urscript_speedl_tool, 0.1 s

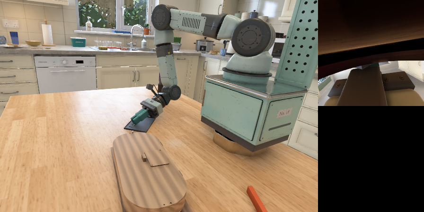R -79 350 755, -69 42 -59, 65 0 -76, 5. Camera 370, 2 35 94, 100 -7 0

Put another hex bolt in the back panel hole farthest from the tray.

speedl(in_tool([-0.069, 0.012, -0.022, -0.01, 0.04, 0.01]), a=5)
rq_move(242)
